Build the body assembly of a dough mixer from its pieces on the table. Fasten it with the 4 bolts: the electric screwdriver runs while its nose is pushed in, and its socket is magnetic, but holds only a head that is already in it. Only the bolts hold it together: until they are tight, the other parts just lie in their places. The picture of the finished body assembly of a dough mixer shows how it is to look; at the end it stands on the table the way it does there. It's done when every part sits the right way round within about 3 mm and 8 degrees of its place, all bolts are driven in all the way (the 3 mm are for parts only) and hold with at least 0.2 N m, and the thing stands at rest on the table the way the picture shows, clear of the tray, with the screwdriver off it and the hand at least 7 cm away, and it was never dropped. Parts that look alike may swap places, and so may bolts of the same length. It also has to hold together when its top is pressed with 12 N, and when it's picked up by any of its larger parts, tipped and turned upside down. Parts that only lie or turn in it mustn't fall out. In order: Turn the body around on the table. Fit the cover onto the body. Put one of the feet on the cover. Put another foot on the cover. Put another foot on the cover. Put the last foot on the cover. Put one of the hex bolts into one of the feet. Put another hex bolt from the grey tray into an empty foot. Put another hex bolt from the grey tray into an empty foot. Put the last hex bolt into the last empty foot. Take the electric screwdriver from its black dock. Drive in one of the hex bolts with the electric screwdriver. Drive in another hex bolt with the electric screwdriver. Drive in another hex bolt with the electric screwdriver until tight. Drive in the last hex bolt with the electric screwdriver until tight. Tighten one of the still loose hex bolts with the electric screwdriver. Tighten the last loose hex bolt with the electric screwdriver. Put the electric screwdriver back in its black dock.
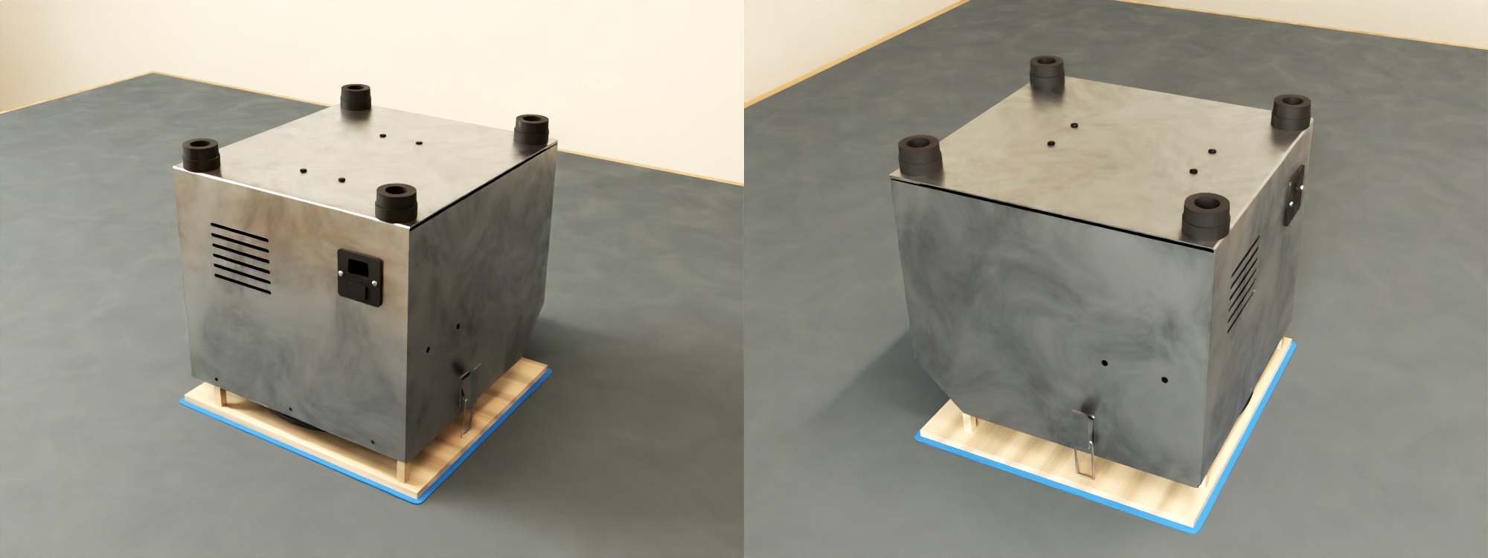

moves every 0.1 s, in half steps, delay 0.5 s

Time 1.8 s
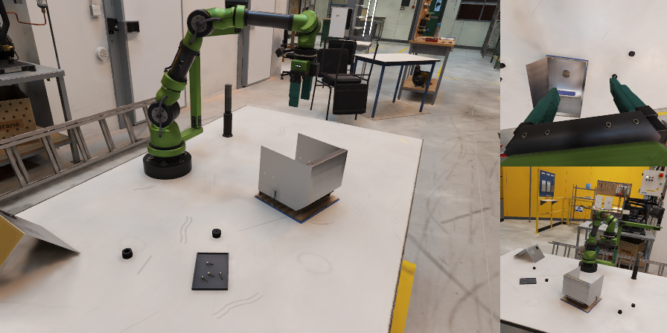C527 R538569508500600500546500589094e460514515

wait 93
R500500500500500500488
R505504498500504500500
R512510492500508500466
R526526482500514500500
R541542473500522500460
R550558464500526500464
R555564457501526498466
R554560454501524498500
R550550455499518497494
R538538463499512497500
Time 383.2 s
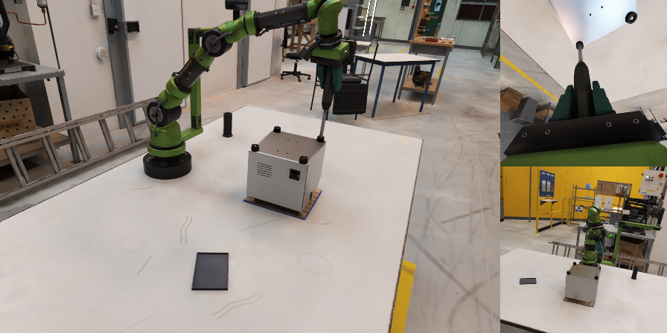C527 R558553494524593527426500567033e474525500

hold
hold
R500508500
hold
hold
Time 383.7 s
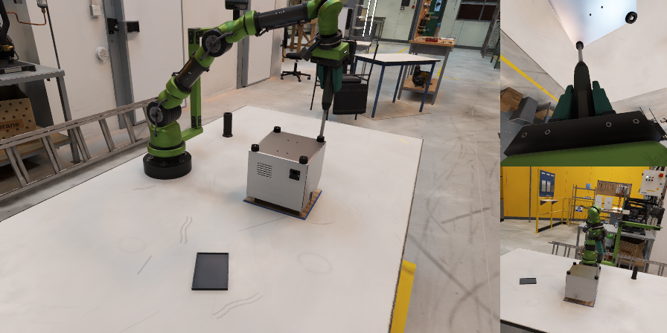C527 R558553494524593527426500567033e474525500

hold
R499508497
hold
R501506496
hold
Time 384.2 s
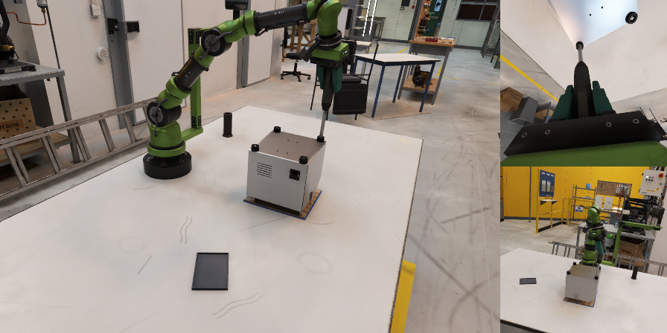C527 R558553494524593527426500567033e473525500

R503508499
R504510500
hold
R504508501
hold
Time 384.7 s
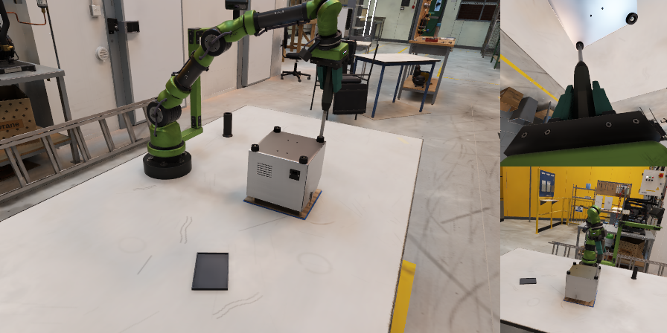C527 R557553493524593527426500567033e473525500

R501508503
R501508503
hold
R499508502
hold
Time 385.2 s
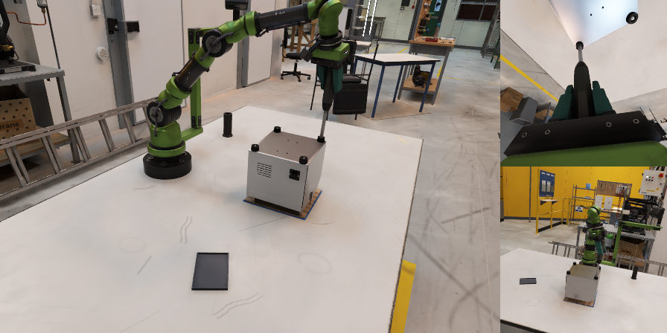C527 R558553493524593527426500567033e474525500

R501508498
hold
R503504497
R503502499
R500502500
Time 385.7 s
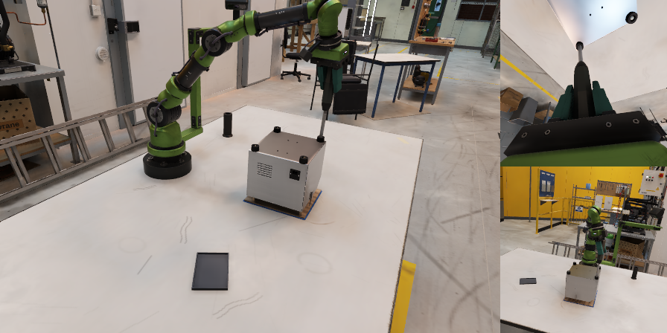C527 R558553494524593527426500567033e473525500

R500502500
hold
hold
hold
hold
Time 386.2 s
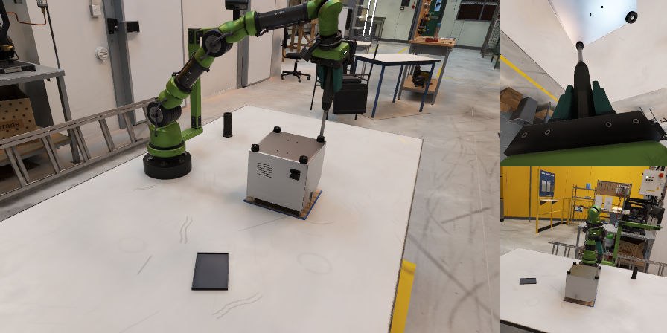C527 R558553494524593527426500567033e474525500

hold
hold
hold
hold
hold
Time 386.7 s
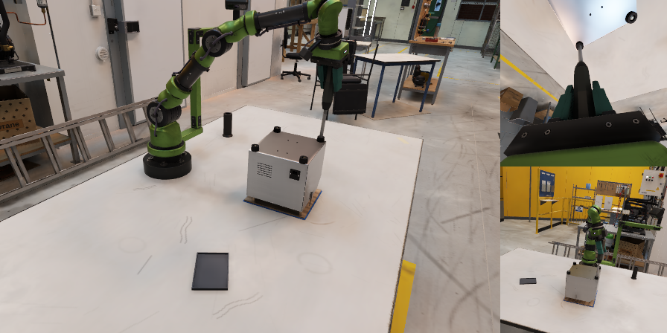C527 R558553494524593527426500567033e474525500

R501506498
hold
R501508498
hold
R500508500
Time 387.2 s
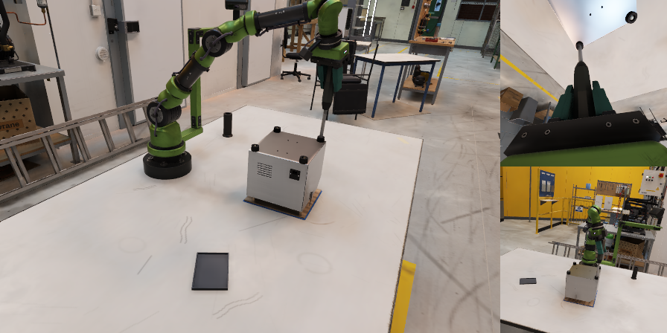C527 R558553494524593527426500567033e474525500

hold
hold
hold
R501508498
hold
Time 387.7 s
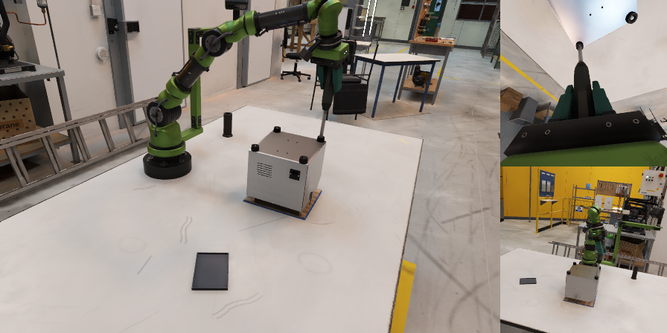C527 R558553494524593527426500567033e473525500

hold
R501506496
hold
R503508497
hold
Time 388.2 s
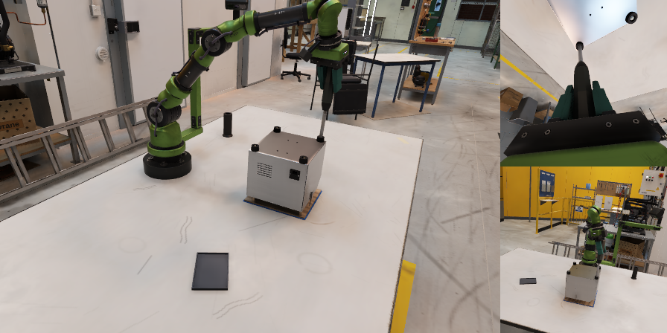C527 R558553494524593527426500567033e473525500

R503508499
hold
R502508501
hold
hold
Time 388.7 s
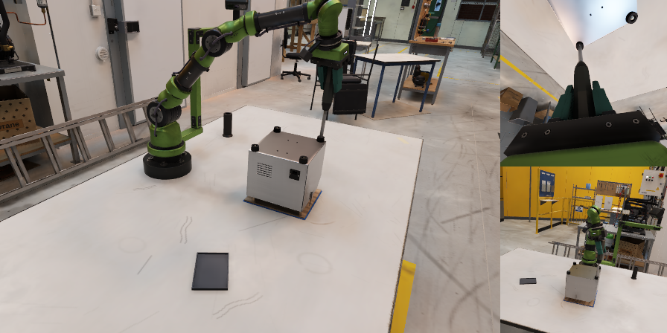C527 R558553493524593527426499567033e474525500

hold
R500508500
R501508498
hold
R501506498
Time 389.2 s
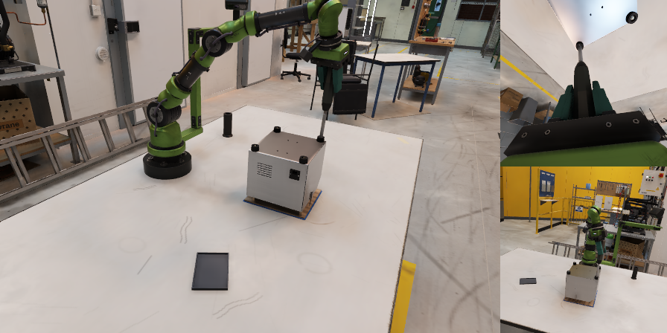C527 R558553494524593527426500567033e474525500

R503504499
R503502499
R503502499
hold
hold
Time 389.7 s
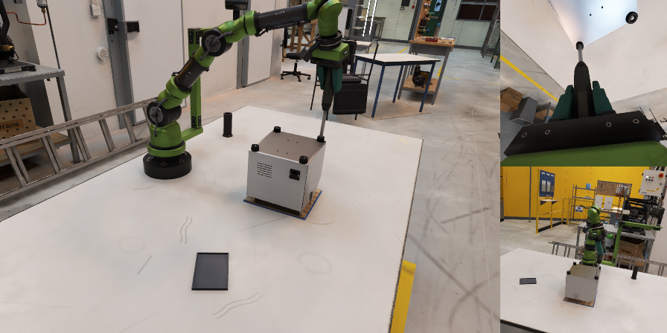C527 R558553494524593527426500567033e473525500

hold
hold
hold
hold
hold
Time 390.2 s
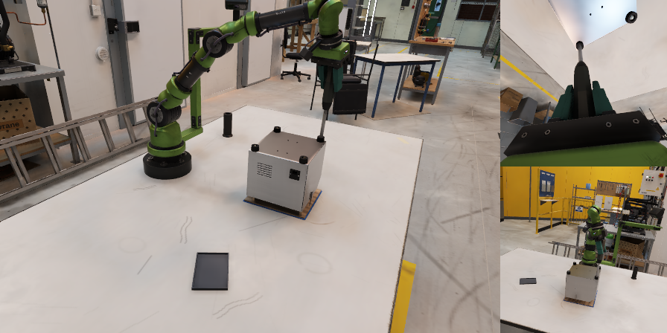C527 R558553494524593527426499567033e474526500

R498502499
R498498499
R499496497
R501494498
R500492500
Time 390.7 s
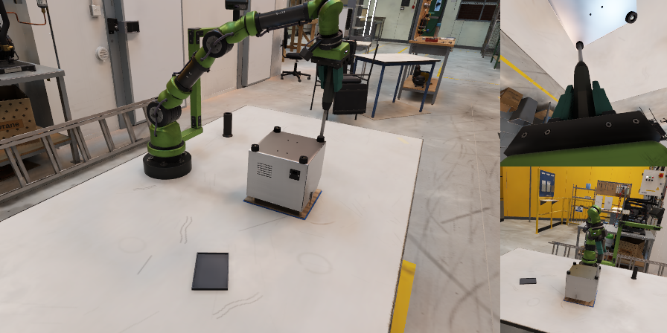C527 R558553494524593527426499567033e474526500

R499490502
R499486502
R497482501
R497476501
R500476500
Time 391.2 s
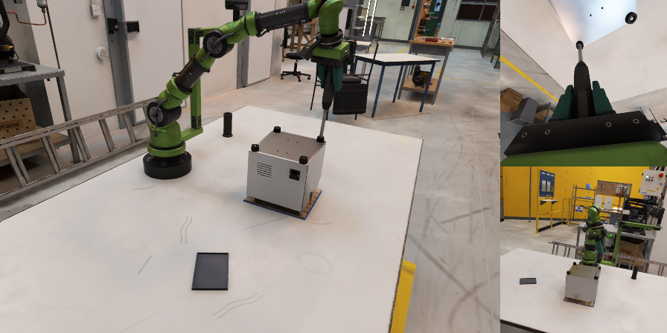C527 R558552493524593527426499567033e475526500

R500482500
hold
hold
hold
hold
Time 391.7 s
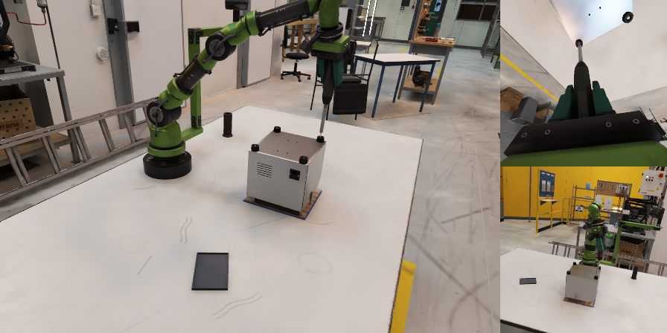C527 R557547493524593527426500567033e477529499

hold
hold
hold
hold
hold
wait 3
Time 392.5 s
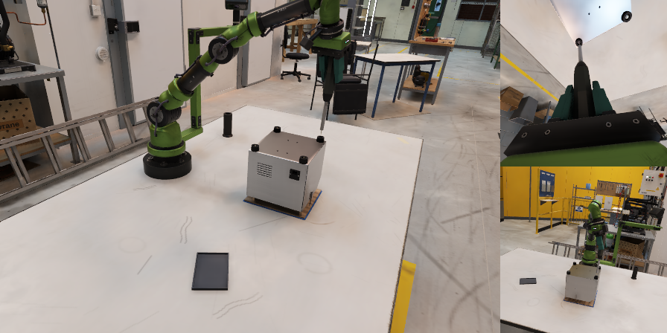C527 R557546493524593527426500567033e478529499

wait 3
R500500500
R498504499
R497508497
R497512497
R499514497
R499510497
R500506500
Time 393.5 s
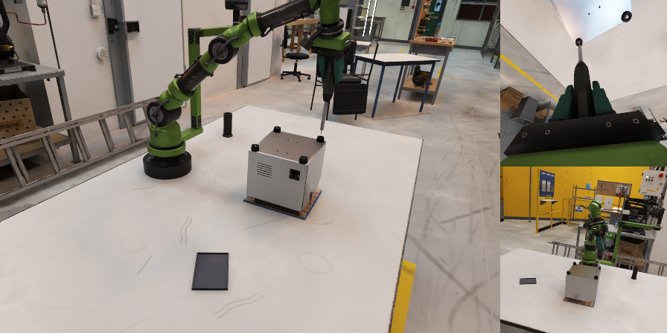C527 R558547493524593527426500567033e478529499

hold
hold
hold
hold
hold
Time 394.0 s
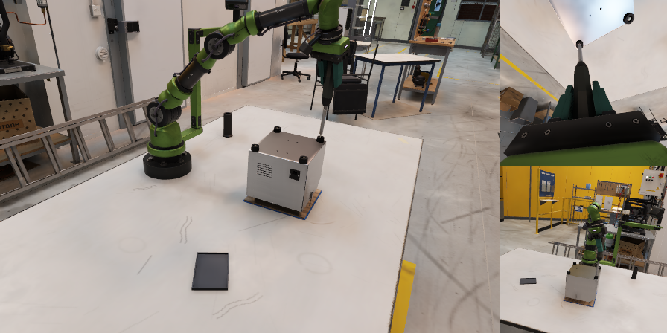C527 R557550493524593527426500567033e475527499

hold
hold
R498500499
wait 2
R500500500
R500502500
R500502500
R500502500
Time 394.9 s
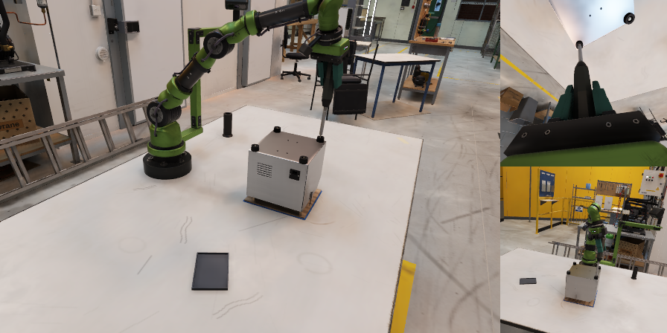C527 R557550493524593527426500567033e475526500

R500504500
hold
hold
hold
hold
hold
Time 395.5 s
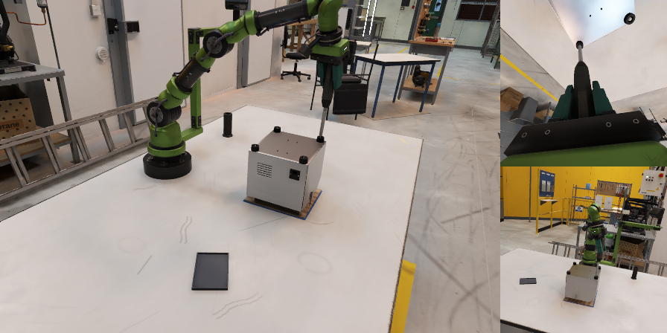C527 R557551493524593527426500567033e474526500

R500500500
R500496500
R500494500
hold
R500498500
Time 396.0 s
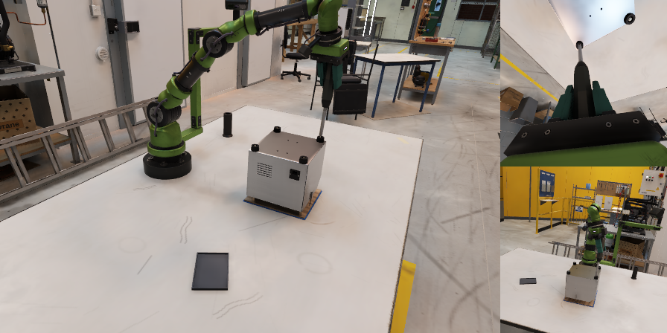C527 R557551493524593527426500567033e474526500

R500502500
hold
R500500500
R500502500
hold
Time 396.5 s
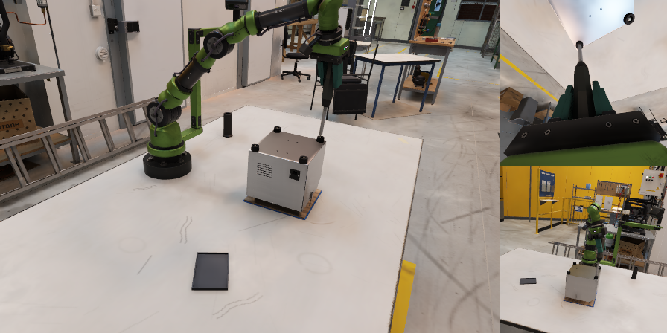C527 R557550493524593527426500567033e475526500

hold
R500504500
hold
hold
hold
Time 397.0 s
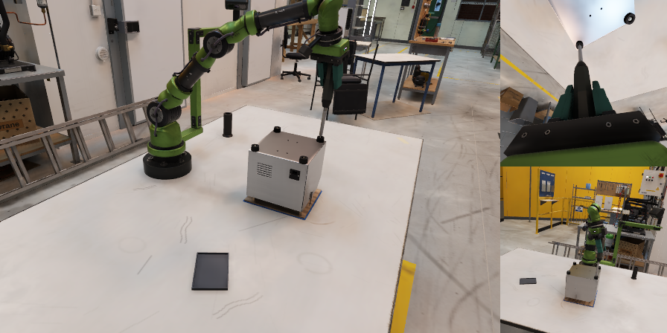C527 R557551493524593527426500567033e475526500

R501500498
R499496497
R499494497
hold
hold
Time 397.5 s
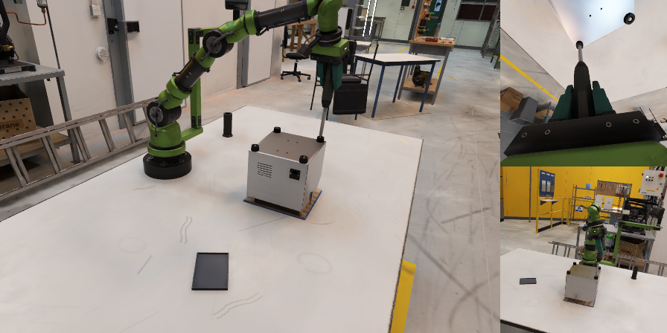C527 R557551493524593527426500567033e474526500

R499500502
R499502502
R500502500
R500502500
hold
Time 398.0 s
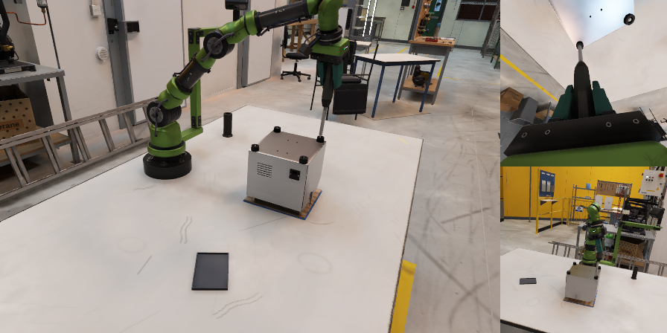C527 R557550493524593527426500567033e475526499

hold
hold
hold
hold
R503502499
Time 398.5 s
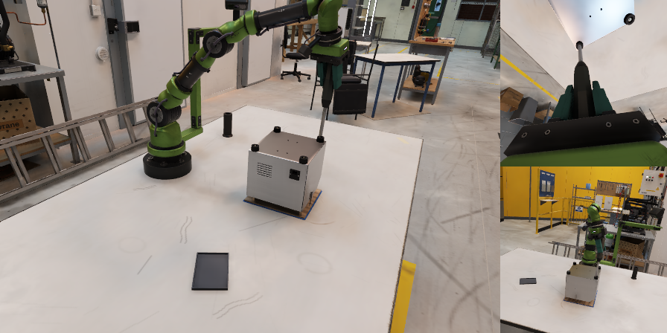C527 R557551493524593527426500567033e474526500

hold
hold
R502500501
R502496501
hold
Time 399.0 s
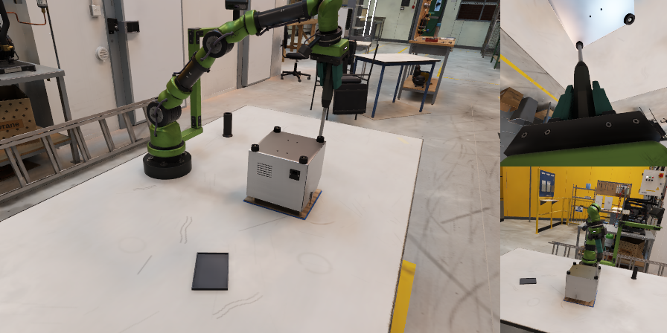C527 R557551493524593527426500567033e474526500

R502496501
hold
hold
R500500500
R500502500
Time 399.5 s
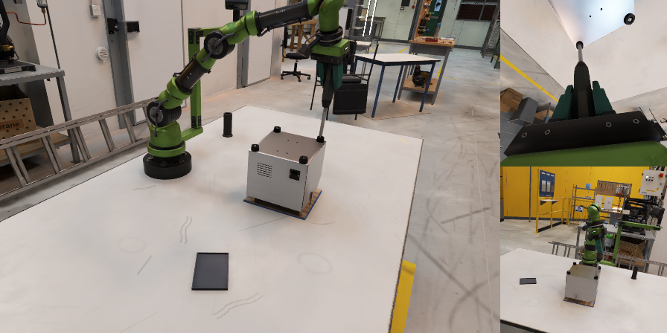C527 R557551493524593527426499567033e475527499

R500502500
R500502500
R500504500
hold
hold
hold
